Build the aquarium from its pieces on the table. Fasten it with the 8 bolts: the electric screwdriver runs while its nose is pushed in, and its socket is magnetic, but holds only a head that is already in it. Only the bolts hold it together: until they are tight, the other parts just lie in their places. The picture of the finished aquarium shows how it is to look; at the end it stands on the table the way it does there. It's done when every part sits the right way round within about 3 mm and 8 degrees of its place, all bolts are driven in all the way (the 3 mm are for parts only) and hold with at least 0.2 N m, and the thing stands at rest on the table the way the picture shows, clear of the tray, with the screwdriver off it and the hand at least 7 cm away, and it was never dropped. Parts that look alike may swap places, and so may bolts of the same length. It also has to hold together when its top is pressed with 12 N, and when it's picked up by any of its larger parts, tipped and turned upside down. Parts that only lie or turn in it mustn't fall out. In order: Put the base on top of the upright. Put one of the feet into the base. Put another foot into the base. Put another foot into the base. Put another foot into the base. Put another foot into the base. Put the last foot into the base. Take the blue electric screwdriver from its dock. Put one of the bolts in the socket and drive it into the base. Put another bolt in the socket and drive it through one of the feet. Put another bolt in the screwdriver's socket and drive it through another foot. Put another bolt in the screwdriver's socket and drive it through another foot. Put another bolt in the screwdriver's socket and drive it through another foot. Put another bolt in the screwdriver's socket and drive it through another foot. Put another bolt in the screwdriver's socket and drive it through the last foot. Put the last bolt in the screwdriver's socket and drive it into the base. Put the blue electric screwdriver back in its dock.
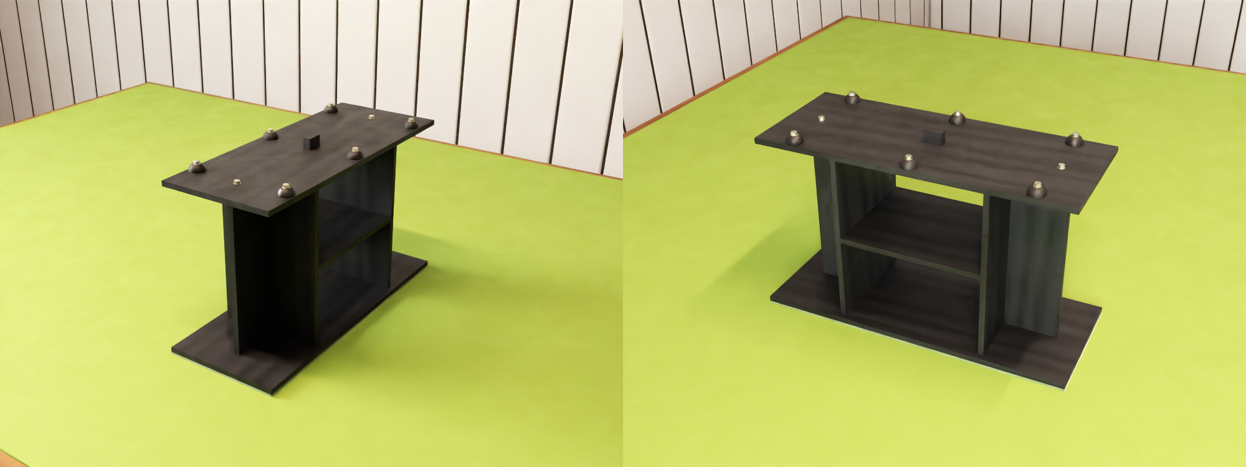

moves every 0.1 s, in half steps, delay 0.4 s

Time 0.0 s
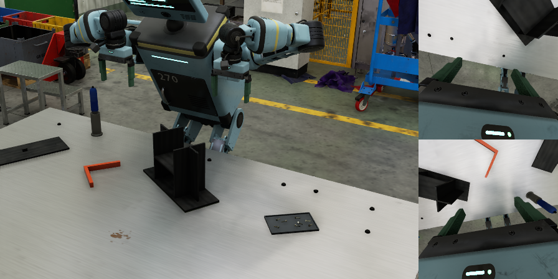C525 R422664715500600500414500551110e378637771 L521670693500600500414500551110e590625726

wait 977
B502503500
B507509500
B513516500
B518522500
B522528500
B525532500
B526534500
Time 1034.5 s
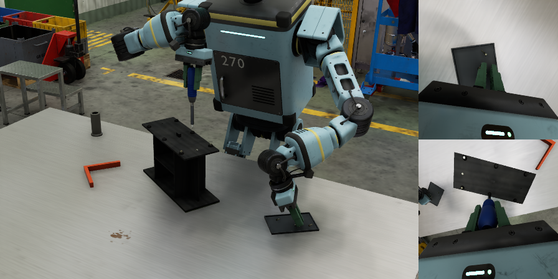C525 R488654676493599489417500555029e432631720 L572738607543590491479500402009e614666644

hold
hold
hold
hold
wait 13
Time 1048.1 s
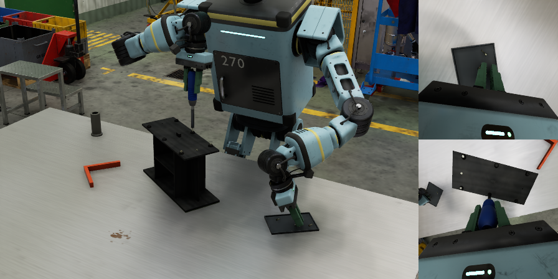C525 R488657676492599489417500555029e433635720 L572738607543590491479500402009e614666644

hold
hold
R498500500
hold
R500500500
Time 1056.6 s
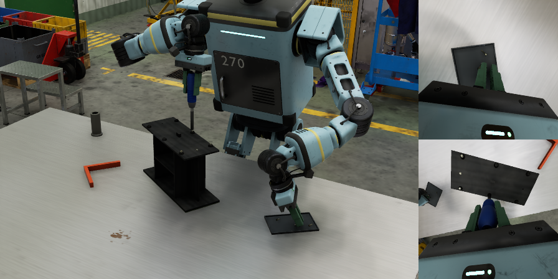C525 R488659676493599489417500555029e433636721 L572738607543590491479500402009e614666644

hold
hold
hold
hold
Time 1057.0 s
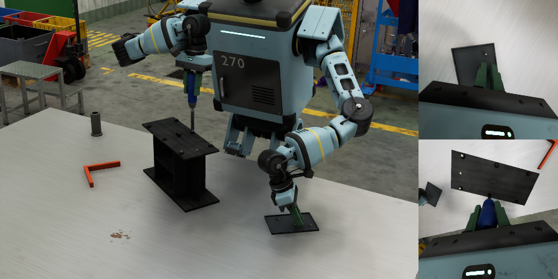C525 R488659676493599489417500555029e433636720 L572738607543590491479500402009e614666644

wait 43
R500502500
R500506500
R500508500
R500508500
hold
hold
hold
R500506500
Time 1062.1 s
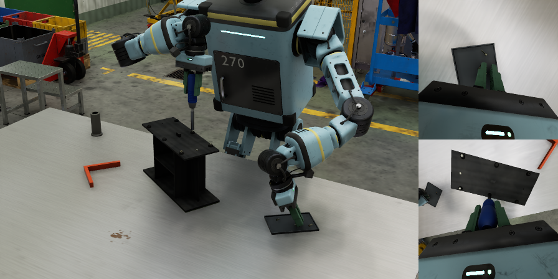C525 R488660676493599489417500555029e433637721 L572738607543590491479500402009e614666644

hold
R500508500e502512500
hold
R500508498
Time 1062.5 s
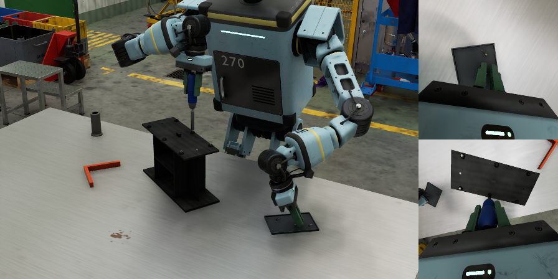C525 R488660676493599489417500555029e433637721 L572738607543590491479500402009e614666644

R500508500
hold
R500508500
R500510498
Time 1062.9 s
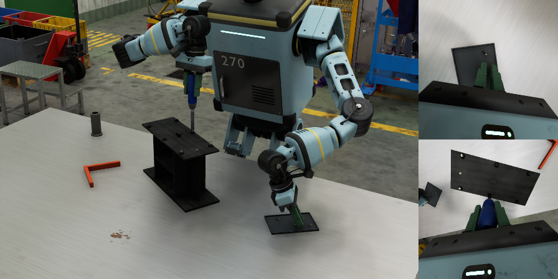C525 R488660676493599489417500555029e433638720 L572738607543590491479500402009e614666644

hold
R500508500
R500508500
hold
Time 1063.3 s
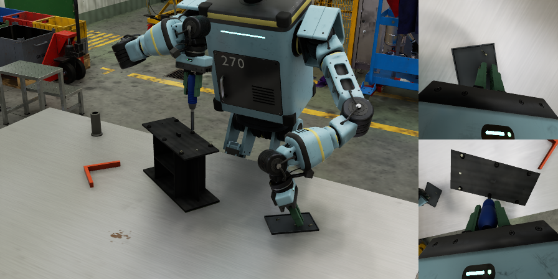C525 R488660676493599489417500555029e433638720 L572738607543590491479500402009e614666644

R500510500
hold
hold
hold
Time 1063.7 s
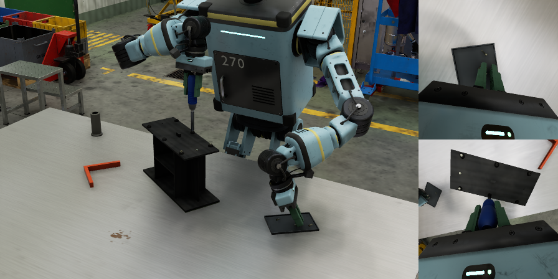C525 R488661676492599489417500555029e433638721 L572738607543590491479500402009e614666644

hold
R500510498
hold
hold
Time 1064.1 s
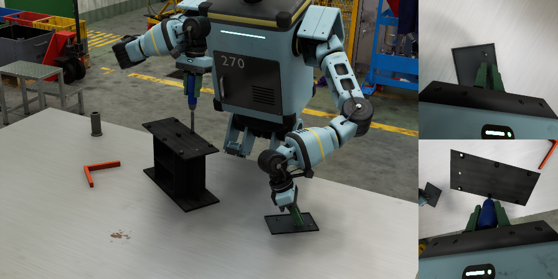C525 R488661676492599489417500555029e433638721 L572738607543590491479500402009e614666644

hold
R500510500
hold
hold
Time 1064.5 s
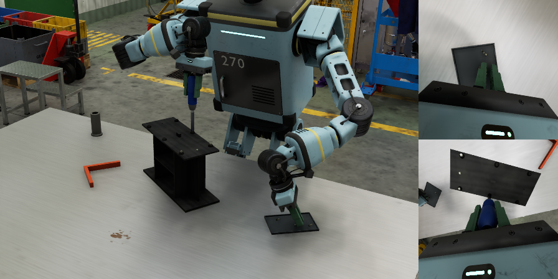C525 R488661676493599489417500555029e433638721 L572738607543590491479500402009e614666644

hold
hold
R500510500
hold
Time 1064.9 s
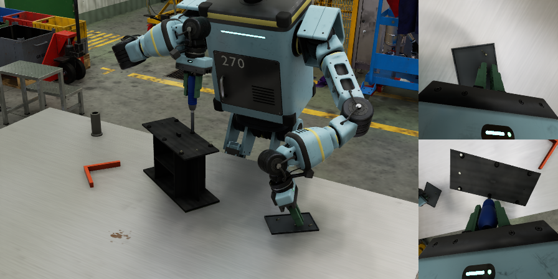C525 R488661676492599489417500555029e433638721 L572738607543590491479500402009e614666644

hold
hold
hold
R500510500
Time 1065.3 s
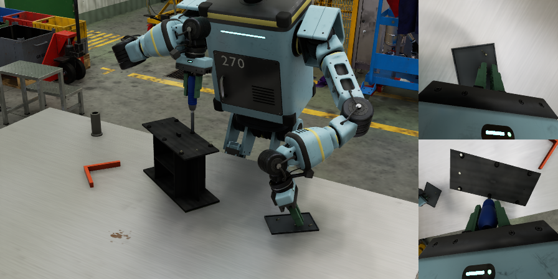C525 R488661676492599489417500555029e433639721 L572738607543590491479500402009e614666644

hold
hold
hold
hold
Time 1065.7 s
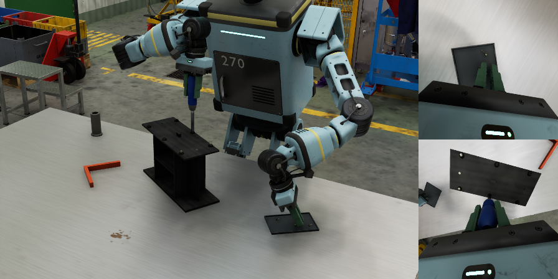C525 R488662676492599489417500555029e433639721 L572738607543590491479500402009e614666644

hold
hold
hold
hold
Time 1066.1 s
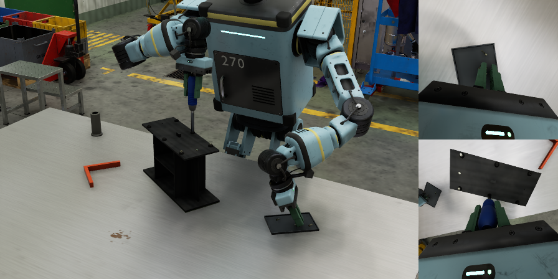C525 R488662676492599489417500555029e433639721 L572738607543590491479500402009e614666644

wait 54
L500502500
L500504500
L498506500
L498506498
L500506498
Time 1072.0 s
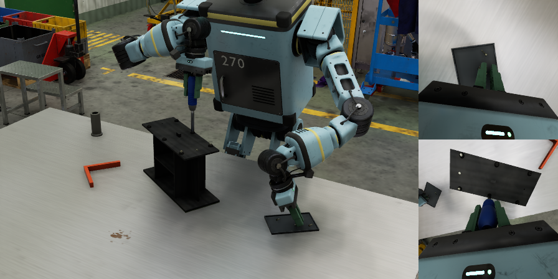C525 R488662676492599489417500555029e433639721 L572738607543590491479500402009e614666644

L500506500
L498506500
hold
L500504498
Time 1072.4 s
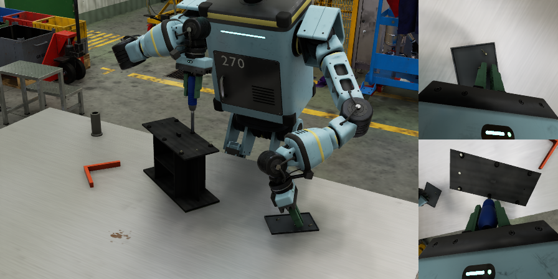C525 R488662676492599489417500555029e433639721 L572739607543590491479500402009e614666645

L500506498
L500506500
L500500500
R500510498
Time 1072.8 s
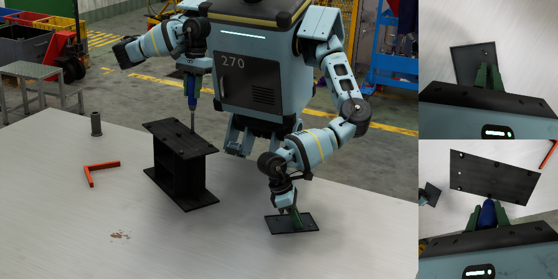C525 R488662676492599489417500555029e433639721 L571740607543590491479500402009e613667645

hold
hold
hold
hold
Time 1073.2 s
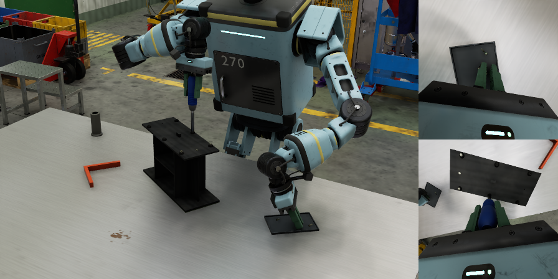C525 R488662676492599489417500555029e433639721 L571740607543590491479500402009e613667645

L500500498500500500497
hold
L500502498500500500497
L500502500
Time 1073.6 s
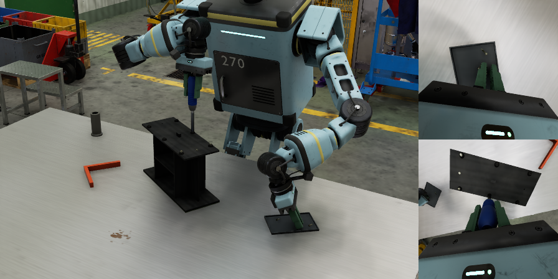C525 R488662676492599489417500555029e433639721 L571740607543590491479500402009e614667645

hold
hold
hold
L500502500500500500504
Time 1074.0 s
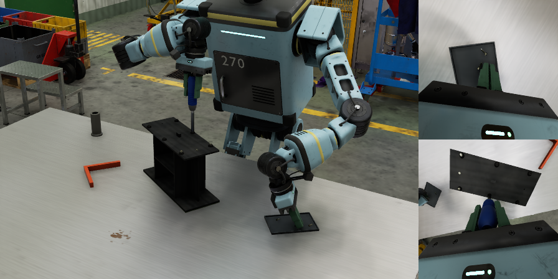C525 R488662676492599489417500555029e433639721 L572740607543590491479500402001e614667645

hold
hold
hold
hold
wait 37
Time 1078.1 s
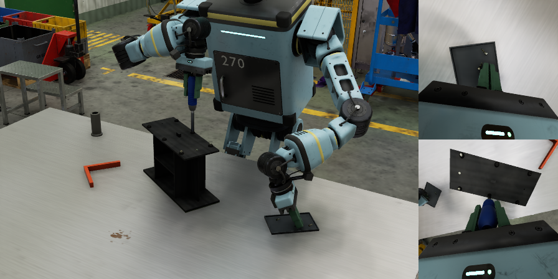C525 R488662676492599489417500555029e433639721 L572740607543590491479500402002e614667645

hold
hold
hold
hold
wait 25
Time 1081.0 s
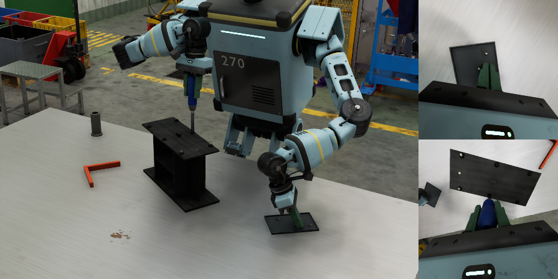C525 R488662676492599489417500555029e433639721 L572740607543590491479500402002e614667645

L500500498
L500484498
L498462500
L487438507501502506500
L473422516505502513500
L452422526507504525500
L436432535509508533500e519478494
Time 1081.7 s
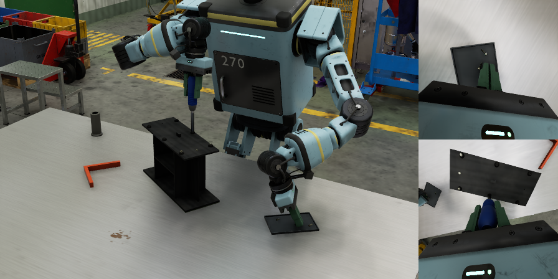C525 R488662676492599489417500555029e433639721 L571736607543590490479500402002e615665644

L427438543511508536500
R500512500 L423438544514508538500
L423440544514510538500
L425440544512510538500
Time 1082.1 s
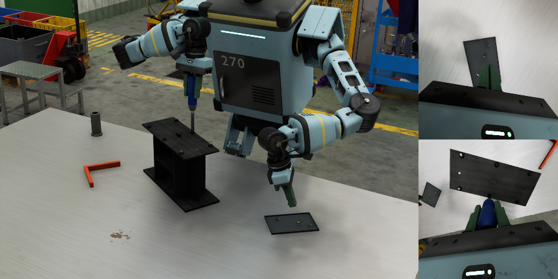C525 R488662676492599489417500555029e433639721 L562720612527596493475500403002e619660643

L425438544514508538500
L423436544516508540500e495496497
L418440547516510540500
L416446549516510538500
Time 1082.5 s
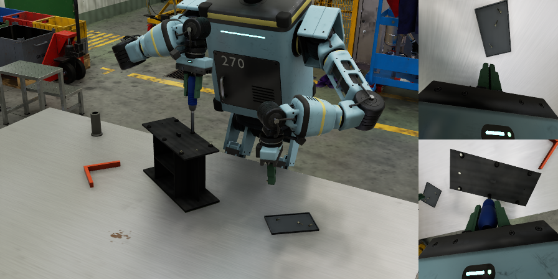C525 R488662676492599488417500555029e433639721 L546706622498600501468500405002e620659643

L413460554516508538500
R498510498 L409470555518508539500
L409478555518510539500
L407480557518510537500
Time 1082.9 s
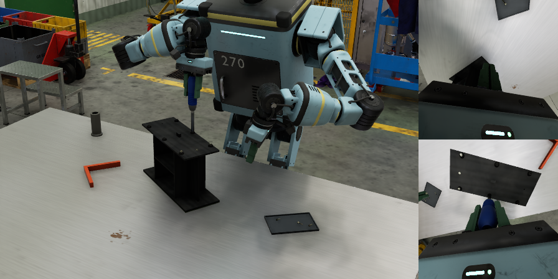C525 R488662676492599489417500555029e433639721 L528693632471595513462501408002e617660642

R500510500 L409482557517508535500e460534514
L410482559520508537500
L412486558519508535500
L413494556516506531500
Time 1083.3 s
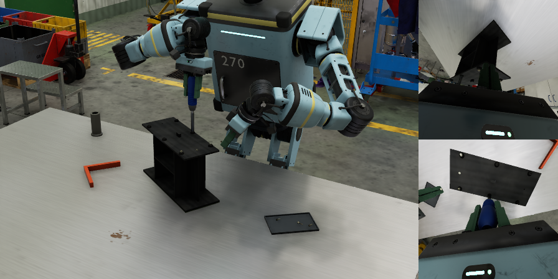C525 R488662676493599489417500555029e433639721 L511688643450583525456501410002e612665644

L431508544510504520500
L453522530506502509500
L471522516
L484518509500500502500
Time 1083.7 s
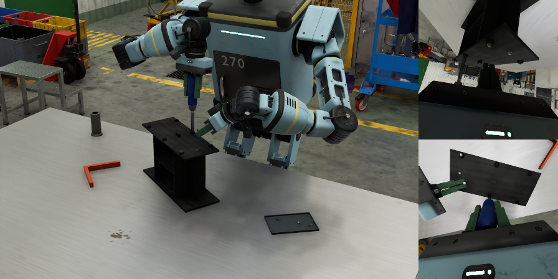C525 R488662676492599489417500555029e433639721 L489685657431560540450501414002e599676649

L491514506
L495510503
L496506501
L496504499
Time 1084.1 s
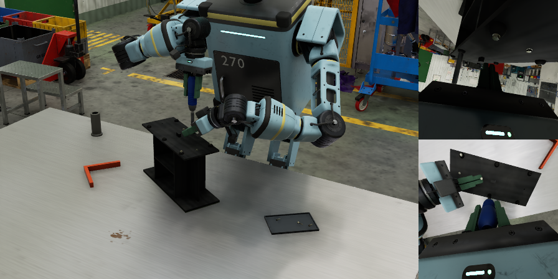C525 R488662676493599489417500555029e433639721 L482688662429556543449500414002e594680652

hold
hold
L500500500
hold
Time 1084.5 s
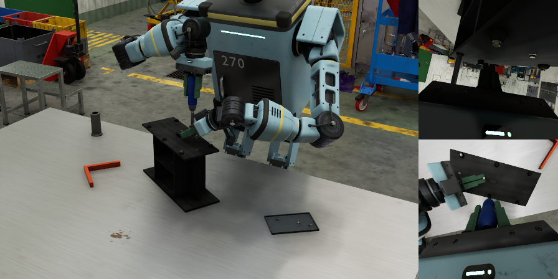C525 R488662676493599489417500555029e433639721 L481690663429556543449500414002e593680653

hold
L500502500
L500510500
L500516500
L500516500
L498514500
L500512500
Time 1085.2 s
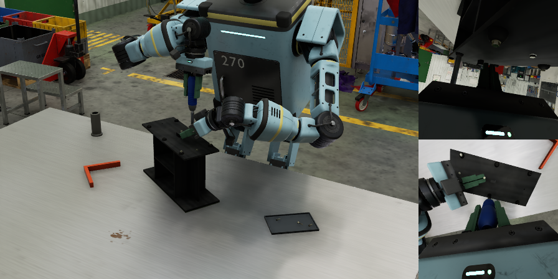C525 R488662676493599489417500555029e433639721 L481690663429556543449500414002e593680653

hold
R498512498
hold
hold
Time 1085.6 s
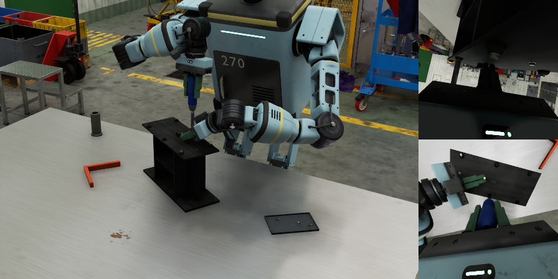C525 R488662676492599488417500555029e433639721 L481692663428555543449500414002e593682654

R500510498 L498514500
hold
L500512500
hold
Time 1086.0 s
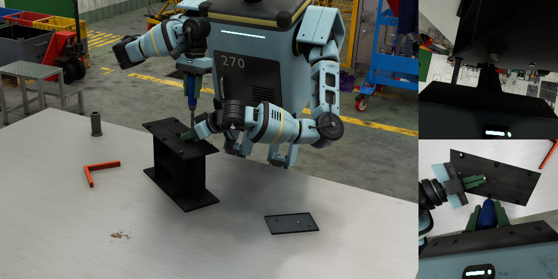C525 R488662676493599489417500555029e433639721 L481692663428555543449500414002e594682654

hold
hold
hold
hold
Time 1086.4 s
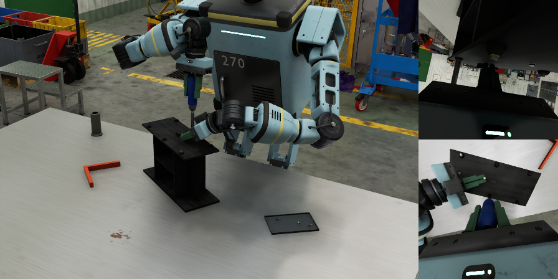C525 R488662676492599489417500555029e433639721 L481692663428555543449500414002e594682654

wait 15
R500508500
R498496500e495486503
R498482498e490462502
R494464491e488438502
R488446480e493418504
R476454464e493420507
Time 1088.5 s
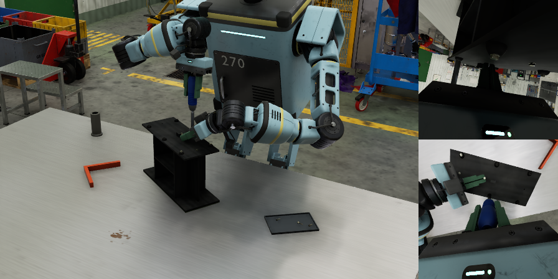C525 R488661676492599488417500555029e433639721 L481692663428555543449500414002e594682654

R467476449e496436509 L500510500
R465492448e501452506 L500512500
R470492453e505460503
R482502469
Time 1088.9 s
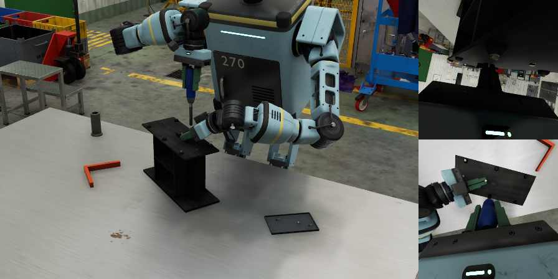C525 R486653673492599489417500555029e431627721 L481692663428555543449500414002e594682654

R491512484
R497512495
R498508498
R500504500
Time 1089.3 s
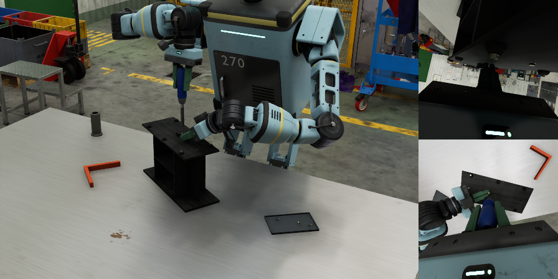C525 R480651663493599489417500555029e431615723 L481692663428555543449500414002e594681654

R500504498
hold
hold
hold
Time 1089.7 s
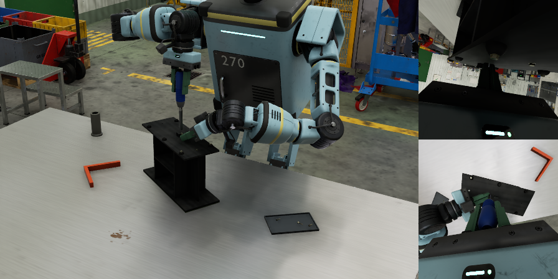C525 R479653662493599489417500555029e431616722 L481692663428555543449500414002e594682654

hold
R500500500
hold
Re503516495
Re506540489 Le495508505
Re509554484
Re513558483
Re517554484
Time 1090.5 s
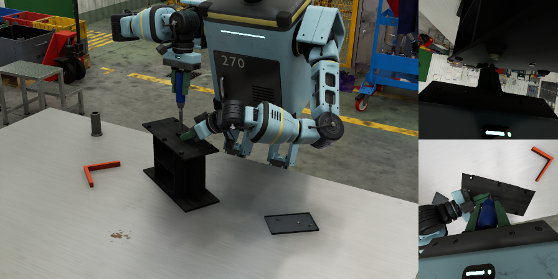C525 R479654662492599489417500555029e431618722 L481692663428555543449500414002e594681654

Re518544488
hold
hold
hold
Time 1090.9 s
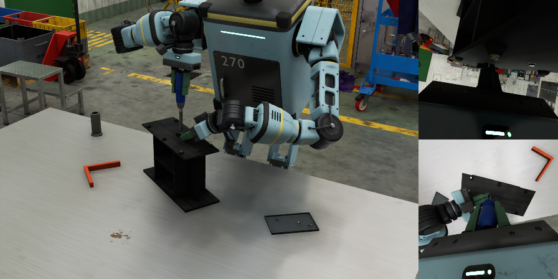C525 R479653662493599489416500555029e434629719 L481692663428555543449500414002e593683654

hold
hold
hold
hold
